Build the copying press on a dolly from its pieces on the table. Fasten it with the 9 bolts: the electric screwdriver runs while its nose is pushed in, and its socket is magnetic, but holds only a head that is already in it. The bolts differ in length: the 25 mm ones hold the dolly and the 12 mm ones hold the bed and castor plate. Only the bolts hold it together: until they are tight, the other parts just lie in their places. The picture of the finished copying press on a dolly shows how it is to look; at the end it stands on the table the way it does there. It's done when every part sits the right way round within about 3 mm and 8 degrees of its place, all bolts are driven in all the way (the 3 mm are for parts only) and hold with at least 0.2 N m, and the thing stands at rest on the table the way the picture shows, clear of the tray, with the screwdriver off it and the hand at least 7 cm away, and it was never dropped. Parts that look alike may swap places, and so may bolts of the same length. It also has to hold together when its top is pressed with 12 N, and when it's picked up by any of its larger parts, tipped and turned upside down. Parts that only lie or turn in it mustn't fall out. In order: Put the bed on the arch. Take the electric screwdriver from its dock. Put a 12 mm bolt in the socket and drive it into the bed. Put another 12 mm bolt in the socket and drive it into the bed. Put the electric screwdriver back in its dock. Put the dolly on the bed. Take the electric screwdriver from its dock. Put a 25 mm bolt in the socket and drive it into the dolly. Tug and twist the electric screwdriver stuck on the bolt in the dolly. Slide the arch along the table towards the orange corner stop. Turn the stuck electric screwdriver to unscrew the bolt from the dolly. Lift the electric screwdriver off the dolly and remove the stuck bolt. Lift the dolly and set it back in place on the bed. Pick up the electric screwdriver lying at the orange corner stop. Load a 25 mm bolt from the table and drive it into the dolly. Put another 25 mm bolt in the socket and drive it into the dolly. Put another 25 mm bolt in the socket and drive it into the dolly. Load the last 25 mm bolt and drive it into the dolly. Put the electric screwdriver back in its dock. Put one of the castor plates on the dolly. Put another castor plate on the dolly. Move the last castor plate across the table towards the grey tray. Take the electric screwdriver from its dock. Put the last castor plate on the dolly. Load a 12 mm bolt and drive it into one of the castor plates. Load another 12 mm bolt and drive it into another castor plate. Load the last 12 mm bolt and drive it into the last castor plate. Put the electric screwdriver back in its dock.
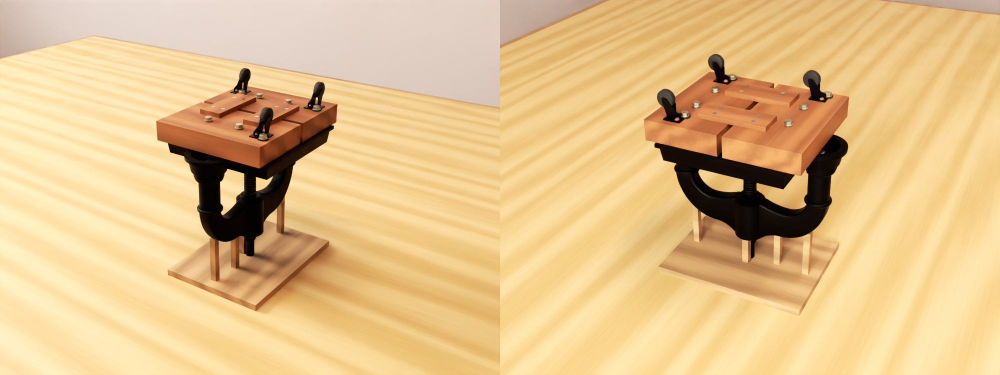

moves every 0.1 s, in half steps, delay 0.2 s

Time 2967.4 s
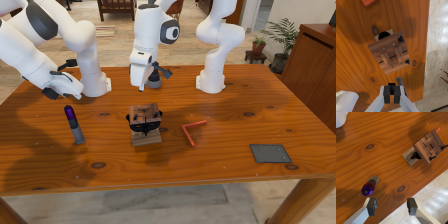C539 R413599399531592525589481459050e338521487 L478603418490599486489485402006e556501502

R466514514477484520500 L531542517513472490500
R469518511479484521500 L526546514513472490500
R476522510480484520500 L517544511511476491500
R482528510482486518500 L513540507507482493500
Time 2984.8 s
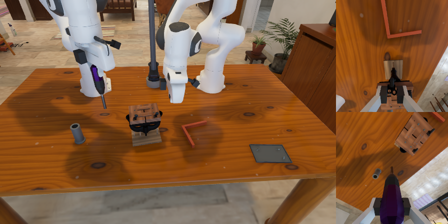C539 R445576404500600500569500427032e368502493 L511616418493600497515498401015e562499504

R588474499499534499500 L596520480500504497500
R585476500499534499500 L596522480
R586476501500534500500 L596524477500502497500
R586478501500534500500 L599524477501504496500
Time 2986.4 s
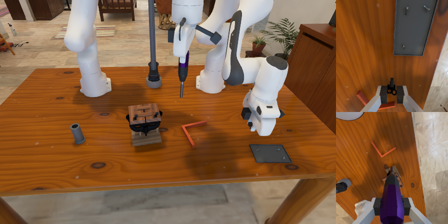C539 R516565405500600499474499403032e433510492 L591637399498600499503499400015e576507481

R508508500500504500500 L583546481499504499500
L569550481
L556548486500502497500
L537542488
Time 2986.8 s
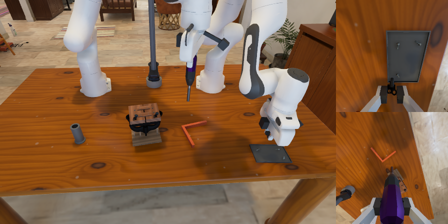C539 R522568405500600499467499406032e437513491 L610646394499600500499500400015e582514471

R500498500 L523532491
L511522494
L503512497
hold
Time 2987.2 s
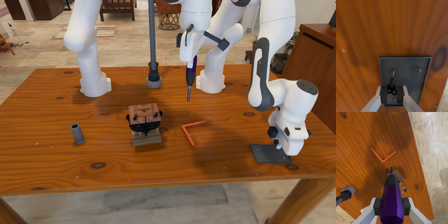C539 R522569405500600499467499406032e437513491 L619656392500600500498500400015e587521464

hold
L500500500
hold
hold
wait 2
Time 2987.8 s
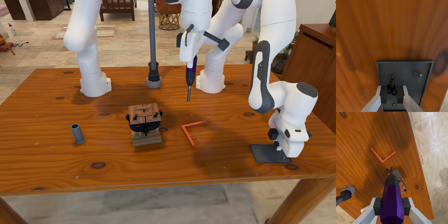C539 R522569405500600499467499406032e437513491 L620657391500600500498500400015e587522463

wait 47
R494498500 L500498500
R483498500 L500494500
R467498499 L499484501500502500500
R453498499 L496476504500504500500
R435502500 L489468509500506500500
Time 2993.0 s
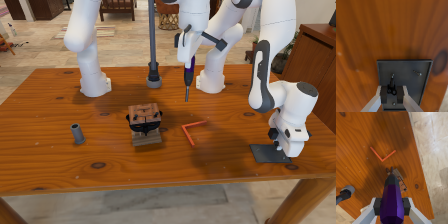C539 R518569405500600499467499406032e435511492 L620656392500600500497500400015e587521464

R419504499 L482464516500508500500
R409504498 L472462526500512500500
R404506501 L462468538501516501500
R404506501 L451476550501518501500
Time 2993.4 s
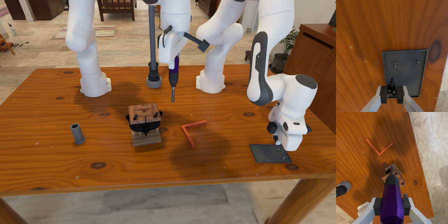C539 R504570404500600499467499406032e426506494 L617649394501600500492500400015e585517468

R405506499 L445484555500518500500
R408504499e402488488 L442496558500518500500
R408502496 L440506558501518501500
R407500498 L441516557501520501500
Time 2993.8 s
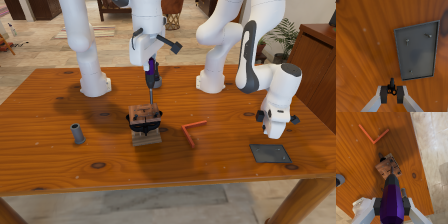C539 R484572404501600499467499406032e404500492 L606645405501600499479499402015e582510477

R404500495 L445524553501520501500
R404502498e414508505 L454532547501518501500
R405506499 L459536541500516500500
R405506499 L470538533500512500500
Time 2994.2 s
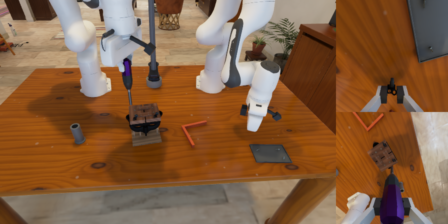C539 R461572404501600498467499406032e379500491 L593650418500600500463500407015e578507482

R407506498e432516520 L482538521500510500500
R407504498 L490530510
R405502499e441518529 L494522506
R404502498 L499512501
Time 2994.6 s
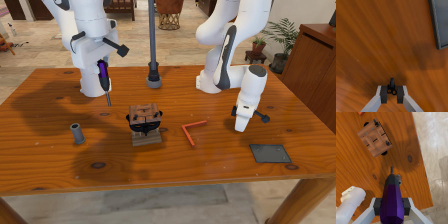C539 R443574403501600498467499406032e367503494 L588657423500600500456500410015e578509478

R407504495 L503508500
R409504498e458520531 L501502499
R414502502
R426500500 L500500500500502500500
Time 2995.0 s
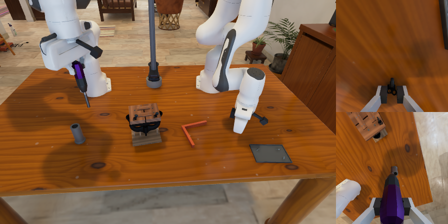C539 R420575403501600499467499406032e352508502 L588659423500600500456500410015e579511475

R439500499
R460502500e489506517 L500500500
R475500500
R489500500
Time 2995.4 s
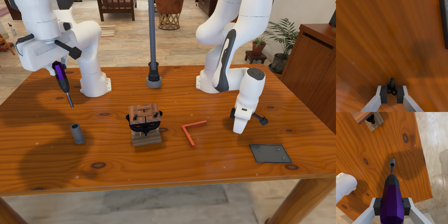C539 R407576403501600499467499406032e346512507 L588659423500600500456500410015e579511475

hold
hold
hold
hold
hold
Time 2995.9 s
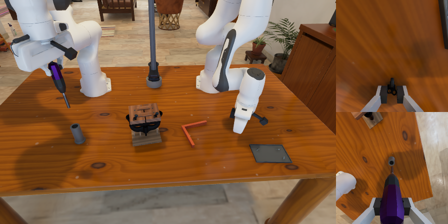C539 R405576403500600499467499406032e345512508 L588659423500600500456500410015e579511475

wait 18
L500502500
L500504500
L500506500
L500504500
L500504500
hold
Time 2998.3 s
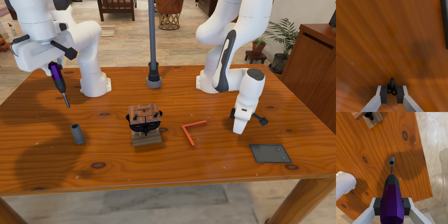C539 R405576403500600499467499406032e346512508 L588660423500600500456500410015e579512474

L500502500
hold
L500500500500500500515
L500500500500500500511
hold
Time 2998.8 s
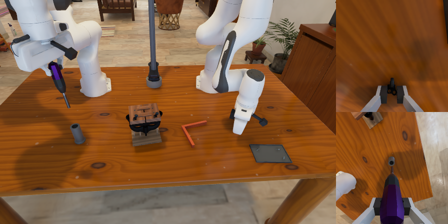C539 R405576403500600499467499406032e346512508 L588661423500600500456500410015e579512473

hold
hold
L500496500
L500492500
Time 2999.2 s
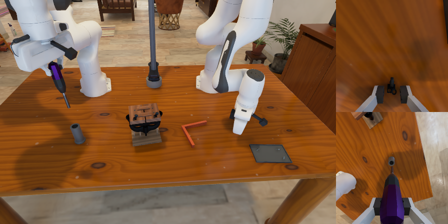C539 R405576403500600499467499406032e346512508 L588661423500600500456500410026e579512473

L500486500
L499480501
L499476501
L500476500
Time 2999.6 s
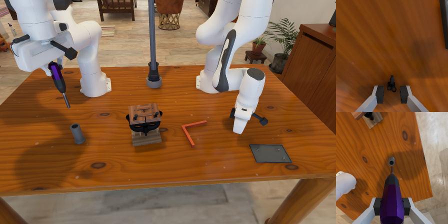C539 R405576403500600499467499406032e346512508 L588659423500600500456500410026e579511475

L501482501
L501488499
L500494500
hold
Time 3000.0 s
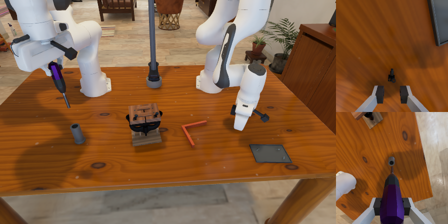C539 R405576403500600499467499406032e346512508 L588654423500600500456500410026e578508480

L500500500
hold
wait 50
L500500500501500501500
L501500499501500504500
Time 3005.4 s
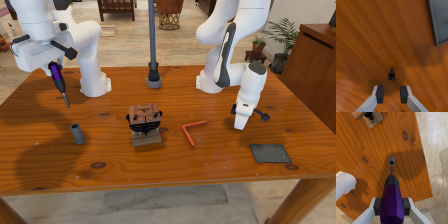C539 R405576403500600499467499406032e346512508 L588654423500600500456500410026e578508480

L503498497504500507494
L504498499507502510500
L506498497509504514500
L510498496510504521500
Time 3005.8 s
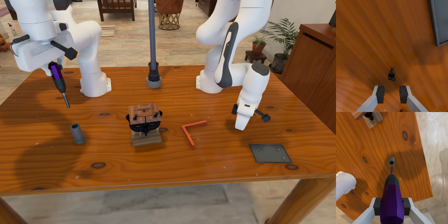C539 R405576403500600499467499406032e346512508 L588653423497600502455500410020e579508481

L510496496513504524500
L508496494514504525500
L506500494513504524500
L506504497510504521500e518512484
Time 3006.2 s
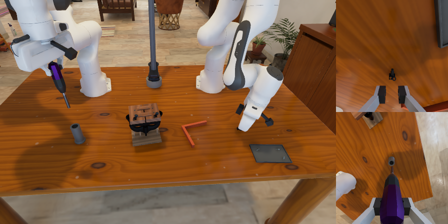C539 R405576403500600499467499406032e345512508 L590653422482598511452501412020e584508481

L504508499507504518500
L503512500506502514500
L501514499504500507500
L499512499
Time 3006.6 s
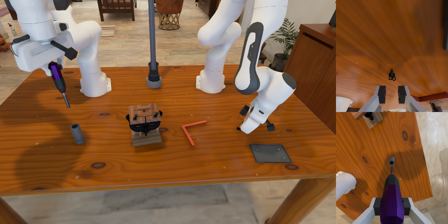C539 R405576403500600499467499406032e346512508 L591654421468593518450500414020e588511478

hold
L499502501
hold
hold
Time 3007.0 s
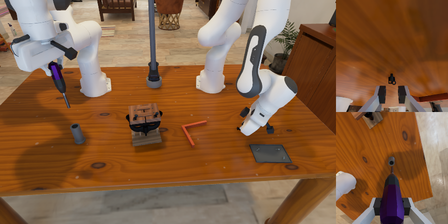C539 R405576403500600499467499406032e345512508 L591656421467592519450500414020e590513476

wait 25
L500502500
L500506500
L499512501
L496516501
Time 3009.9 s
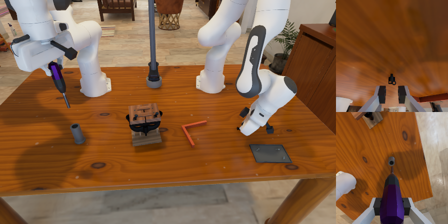C539 R405576403500600499467499406032e345512508 L591656421467592519450500414020e590513476

L496518501
L496516501
L497512503
L500508500
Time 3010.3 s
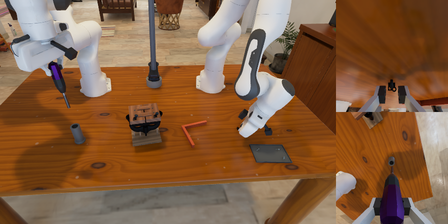C539 R405576403500600499467499406032e345512508 L590660422467592520450500414020e591514474

hold
hold
L500500500501500501491
hold
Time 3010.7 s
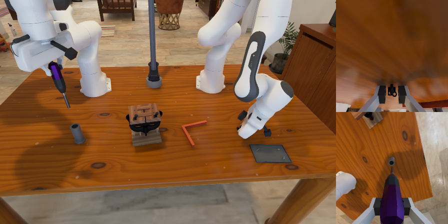C539 R405576403500600499467499406032e345512508 L590661422467592519450500414020e592516472

hold
L500500500500500500495
hold
L500500500500500500497
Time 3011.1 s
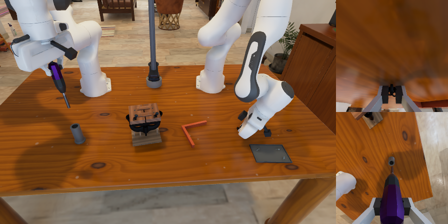C539 R405576403500600499467499406032e345512508 L590661422466592520450500414006e592516472

hold
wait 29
L500498500
L500494500
L499486501
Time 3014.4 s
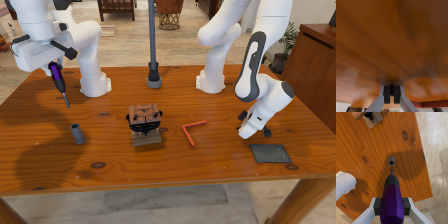C539 R405576403500600499467499406032e345512508 L590661422466592520450500414006e592516472

L496478499499500499500
L489468497500498494500
L477456494501496490500
L462448496503492486500
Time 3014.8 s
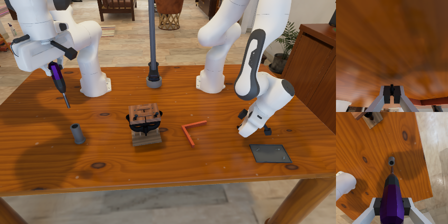C539 R405576403500600499467499406032e345512508 L590658422467592519450500413006e589513475

L448442496504490482500
L434444496503488477500
L424448495503488475500
L418454498503488475500
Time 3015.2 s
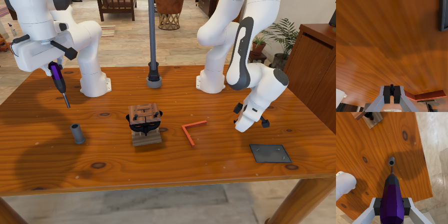C539 R405576403500600499467499406032e346512507 L580646421477595519457508410006e579506485

L415454500500486475500
L414458502500486475500
L414462502500486475500
L414464502498486476500
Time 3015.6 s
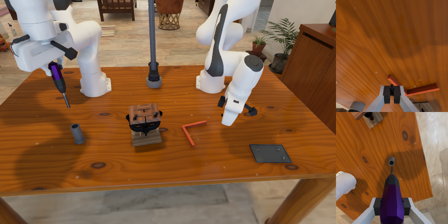C539 R405576403500600499467499406032e346512507 L562636421494598518469516406006e570502494

L410464503497486475500
L408466502497486475500
L409466498497486475500
L409468498496486476500
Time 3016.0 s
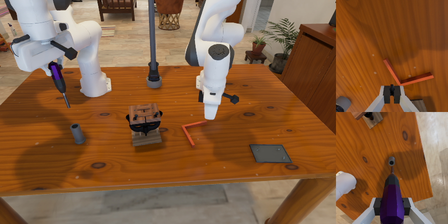C539 R405576403500600499467499406032e346512508 L546629421509598517482519404006e566501498

L408470499496488476500
L408472502494488475500
L410470503494486475500
L408472505491486475500
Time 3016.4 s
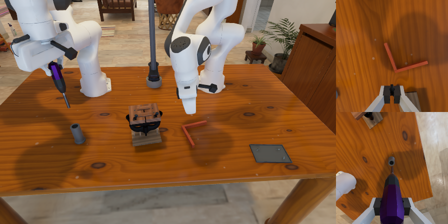C539 R405576403500600499467499406032e346512508 L524621421528595516497517402006e560502494

L408476505491488475500
L410488503491488475500
L412498503491488477500
L425510505493490479500
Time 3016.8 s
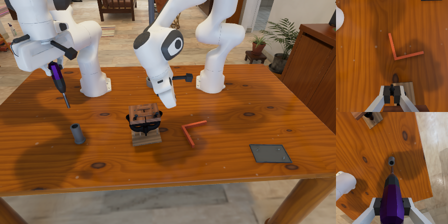C539 R405576403500600499467499406032e346512508 L506616422542590514509511401006e555505488

L441518506493494482500
L462524504496496487500
L476522504497498494500
L489518500497498497500
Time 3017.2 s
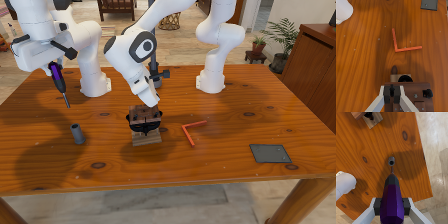C539 R405576403500600499467499406032e346512508 L490617423555583512518503402006e545514478

L494512500
L500508500
hold
hold
